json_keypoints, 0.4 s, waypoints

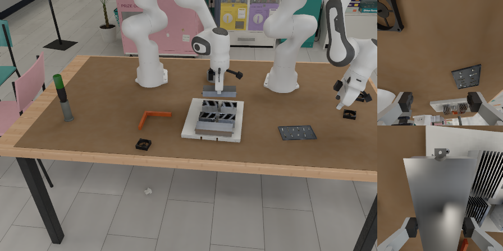R 285 37 109, 0 1 -100, 100 3 0, 59. L 390 565 123, 0 -32 -95, 98 -17 6, 76. Camera 1746 107 939, -80 -12 -59, -13 99 -3
{"right": {"points": [285.0, 35.9, 228.8, 245.0, 35.8, 108.9, 324.3, 38.5, 108.7]}, "left": {"points": [390.3, 603.4, 236.2, 437.1, 556.5, 125.4, 343.2, 573.1, 119.8]}}

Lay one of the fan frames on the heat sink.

{"right": {"points": [285.0, 35.8, 230.5, 249.9, 35.7, 110.6, 319.3, 38.2, 110.4]}, "left": {"points": [318.5, 652.5, 179.6, 364.7, 641.4, 59.5, 271.9, 663.9, 59.7]}}
